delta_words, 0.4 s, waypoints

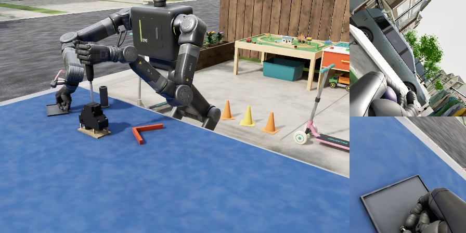R -534 658 1692, 3 100 -2, -76 4 65, 0, tips 18 37 106, 18 57 108, 6 43 74, -10 41 66, -21 39 60. L -393 295 1430, -99 -11 10, 8 13 99, 0, tips 35 -63 103, 20 -36 69, 6 -35 69, -9 -31 64, -22 -33 58. Base. Camera 1423, 0 38 93, 100 0 0

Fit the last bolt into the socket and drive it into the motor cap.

R down 7 tipaway 0t499500500i500500500m500500500l500500500 L right 0 tipaway 0t499498499i501490487m499491491r500490490l500491489 B500500500
